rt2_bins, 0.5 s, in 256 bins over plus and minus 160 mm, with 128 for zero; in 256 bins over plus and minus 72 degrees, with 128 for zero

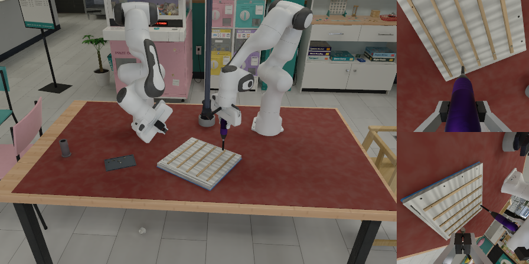R 407 -187 181, -27 57 -77, -57 55 61, 2. L 345 101 192, 2 -3 -100, -81 -59 0, 35. Camera 1731 66 973, -86 -6 -51, -7 100 0

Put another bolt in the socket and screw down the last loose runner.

0 120 180 126 118 178 82 255 128 128 128 128 128 128 174
